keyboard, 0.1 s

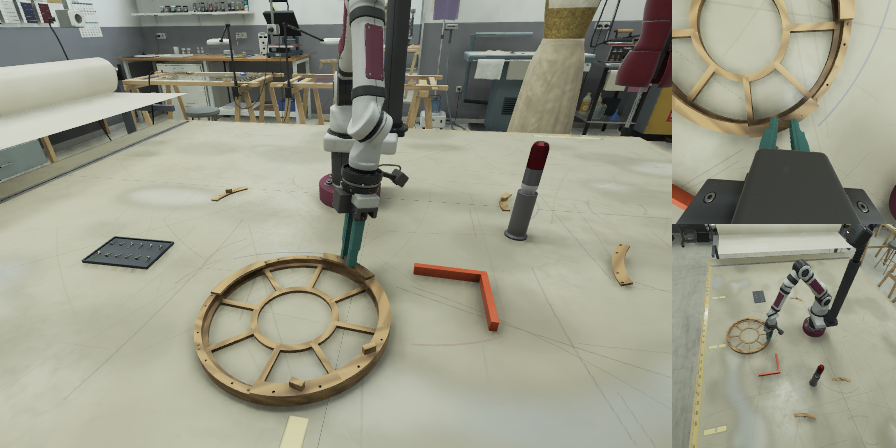R 20 377 542, -13 99 -5, -37 0 93, 17. Camera 418, 0 49 87, 100 1 0

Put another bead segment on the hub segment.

> a1 x17
